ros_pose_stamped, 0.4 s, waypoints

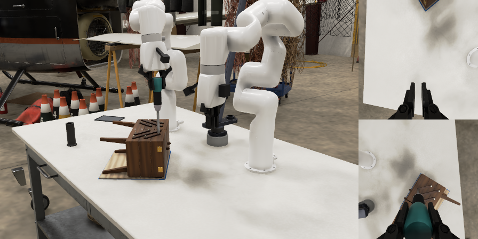R 396 110 353, 3 21 -98, 99 -13 0, 36. L 393 425 281, 1 0 -100, -96 -27 -1, 12. Camera 1191 1366 635, -56 -78 -27, -81 58 -2
right_pose: {position: {x: 0.3958, y: 0.1097, z: 0.3533}, orientation: {x: -0.747, y: -0.656, z: -0.082, w: 0.069}}
right_gripper: {position: 0.0364}
left_pose: {position: {x: 0.3934, y: 0.4253, z: 0.2811}, orientation: {x: -0.797, y: 0.604, z: -0.001, w: 0.004}}
left_gripper: {position: 0.0122}

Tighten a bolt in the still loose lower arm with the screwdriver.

right_pose: {position: {x: 0.3957, y: 0.1077, z: 0.3431}, orientation: {x: -0.747, y: -0.657, z: -0.076, w: 0.069}}
right_gripper: {position: 0.0270}
left_pose: {position: {x: 0.3933, y: 0.4251, z: 0.2811}, orientation: {x: -0.797, y: 0.604, z: -0.001, w: 0.004}}
